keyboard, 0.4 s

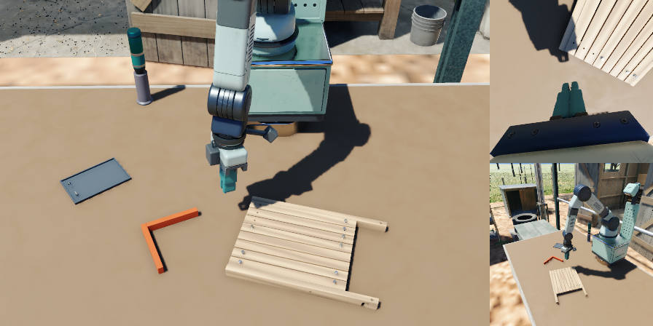R -41 819 835, -4 100 -2, 36 -1 -93, 4. Camera 915, 0 67 74, 100 0 0

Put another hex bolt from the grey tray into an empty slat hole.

> d57 f12 s27 k5 q12 j10 x4
